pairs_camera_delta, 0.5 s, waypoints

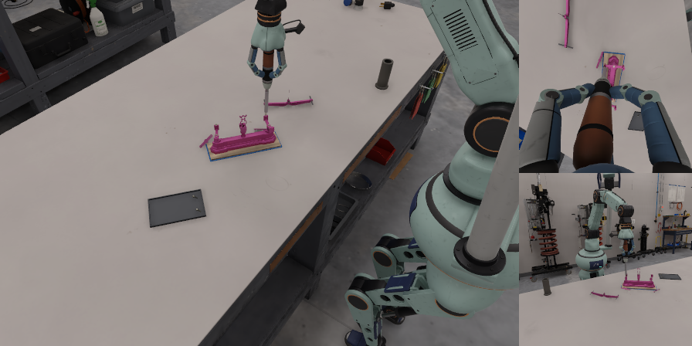R 22 -281 1090, -1 66 75, -15 74 -65, 22, tips 0 -26 145, 14 6 143, -14 7 143. Base. Camera 836, -1 -69 -73

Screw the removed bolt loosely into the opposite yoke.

position x=+1 y=+1 z=+1 rotation rx=+0.8 ry=-23.2 rz=-26.4 grip=-15 thumb thumb_x=+0 thumb_y=+30 thumb_z=-17 index index_x=-21 index_y=-19 index_z=-18 middle middle_x=+21 middle_y=-19 middle_z=-18
